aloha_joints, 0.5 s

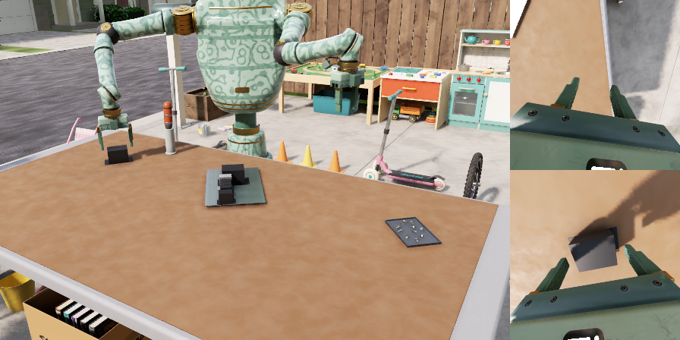R joints 77 78 -117 93 96 -54 14, 334 -497 68, -1 0 -100, -34 94 0, 102. L joints 72 -16 62 75 -16 -130 34, 541 377 263, 1 0 -100, -60 80 -1, 56. Torso joints 398. Base. Camera 2100 152 662, -93 -5 -37, -4 100 -3
[1.265, -0.287, 1.085, 1.307, -0.277, -2.274, 0.595, 0.51, 1.348, 1.353, -2.047, 1.629, 1.680, -0.950, 0.252, 0.93, 0.398, 0.000, 0.000, 0.000]

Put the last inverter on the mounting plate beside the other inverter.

[1.269, -0.288, 1.086, 1.310, -0.278, -2.278, 0.595, 0.51, 1.279, 1.248, -2.103, 1.506, 1.678, -0.801, 0.190, 0.93, 0.396, 0.000, 0.000, 0.000]
